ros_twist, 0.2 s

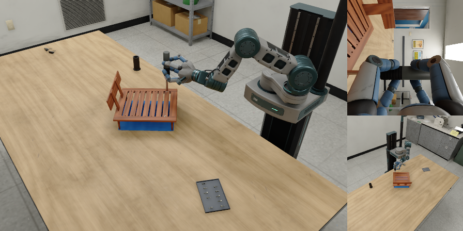R 390 -411 992, 23 -97 0, -68 -16 71, 42, tips 0 -31 156, 30 0 157, 0 30 157, -30 0 156. Base. Camera 1289 658 1746, -52 -60 -61, -75 66 0

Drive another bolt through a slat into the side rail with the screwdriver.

twist: {linear: {x: 0.001, y: 0.004, z: 0.031}, angular: {x: 0.00, y: 0.00, z: 0.00}}
gripper: {position: 0.027}
thumb: {thumb_x: 0.000, thumb_y: 0.000, thumb_z: 0.000}
index: {index_x: 0.000, index_y: 0.000, index_z: 0.000}
middle: {middle_x: 0.000, middle_y: 0.000, middle_z: 0.000}
ring: {ring_x: 0.000, ring_y: 0.000, ring_z: -0.005}
cmd_vel: {linear: {x: 0.000, y: 0.000}, angular: {z: 0.00}}
